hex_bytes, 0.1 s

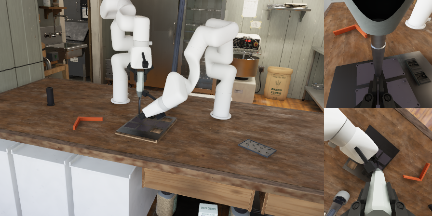R -91 330 1321, 0 100 0, -96 0 -29, 34. L -69 531 1307, -66 61 43, 55 0 84, 2. Camera 604, 2 35 94, 100 -5 0

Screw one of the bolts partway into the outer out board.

800800800800800800FFF800800800800800800CF6
